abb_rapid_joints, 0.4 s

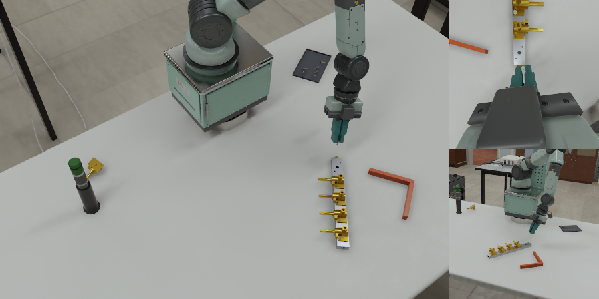R joints -61 49 -23 121 -32 14 105, 361 169 95, 30 -29 -91, -49 -87 12, 8. Camera 962 -648 1276, -50 35 -79, 57 82 0
MoveAbsJ [-61.1,49.1,-23.1,121.4,-32.2,14.0,104.9], vmax, fine, tool0;
g_MoveTo 8.4;

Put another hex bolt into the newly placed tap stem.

MoveAbsJ [-47.9,52.4,-19.2,111.1,-22.4,19.1,107.5], vmax, fine, tool0;
g_MoveTo 0.0;
